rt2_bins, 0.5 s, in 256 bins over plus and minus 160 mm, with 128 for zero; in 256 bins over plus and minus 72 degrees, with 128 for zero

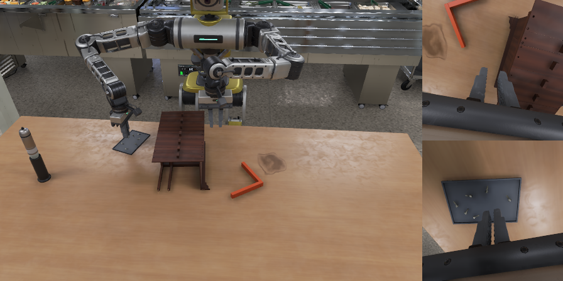R 346 -328 58, -1 1 -100, 99 -13 -1, 7. L 474 60 220, 1 1 -100, 10 -99 -1, 20. Base. Camera 1437 143 888, -79 -8 -61, -9 100 -1

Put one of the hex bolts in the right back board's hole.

0 128 122 108 128 128 134 236 128 128 128 128 128 128 210 128 128 128
